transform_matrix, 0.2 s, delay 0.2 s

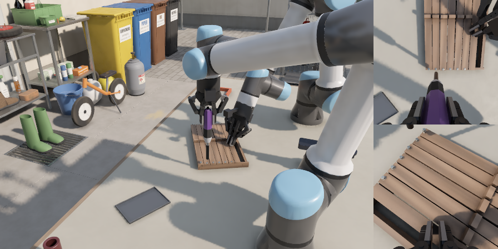R 323 -18 813, 22 38 -90, 87 -50 0, 9. L 371 144 976, 0 0 -100, -89 -45 0, 28. Camera 72 1046 1454, 34 -82 -47, -93 -38 -2
right matrix: 0.448 0.866 0.222 0.323 0.779 -0.500 0.378 -0.018 0.439 0.003 -0.899 0.813; gripper: 0.009
left matrix: 0.447 -0.895 -0.001 0.371 -0.895 -0.447 0.000 0.144 -0.001 0.000 -1.000 0.976; gripper: 0.028

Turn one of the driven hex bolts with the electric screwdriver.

right matrix: 0.451 0.866 0.217 0.322 0.781 -0.500 0.374 -0.017 0.432 0.001 -0.902 0.805; gripper: 0.010
left matrix: 0.447 -0.895 -0.001 0.373 -0.895 -0.447 0.001 0.141 -0.001 0.000 -1.000 0.971; gripper: 0.018
